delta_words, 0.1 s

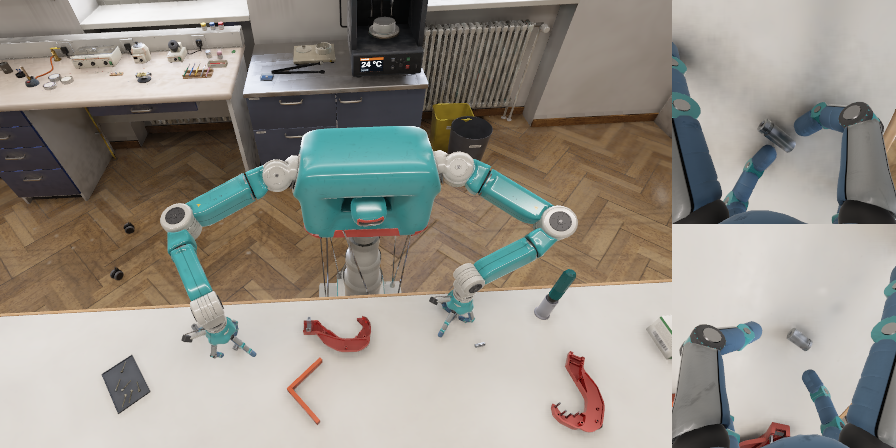R -365 1096 510, 0 100 1, 40 -1 92, 56, tips 0 -35 123, 96 0 108, 0 35 123, -93 0 112. L 351 1172 631, 0 100 -1, -76 0 65, 26, tips 0 21 110, 96 0 109, 0 -19 110, -96 0 109. Base. Camera 1930, -3 74 67, 100 4 0

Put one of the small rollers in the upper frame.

R right 0 open 1t500500500i500500500m500500500r497500497 L down 3 away 1 tipaway 0 close 26t500487492i495500504m500521485r505500504 B500500500
